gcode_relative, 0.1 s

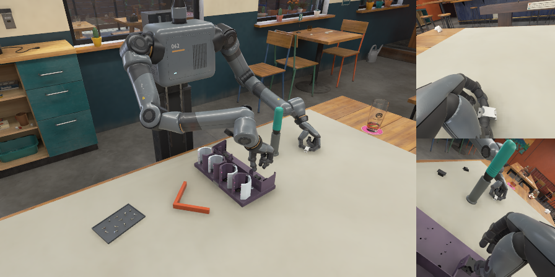R 558 40 79, 0 0 -100, -7 100 0, 23, tips 17 27 123, 25 66 125, 6 66 125, -13 40 67. L 520 385 0, 22 -43 -88, -81 -58 8, 1, tips 16 -34 107, 25 -57 108, 6 -45 63, -14 -43 56. Base. Camera 1192 -603 731, -72 47 -51, 55 84 -1

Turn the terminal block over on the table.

T1 G91 G1 X0.0 Y0.0 Z0.0 A0.0 B0.0 C0.0 S23.2
T2 G91 G1 X-0.1 Y0.2 Z-1.0 A0.5 B0.2 C0.0 S0.0
T2 M100 (thumb) 0.2 -0.9 0.1
T2 M100 (index) -0.1 0.9 -0.2
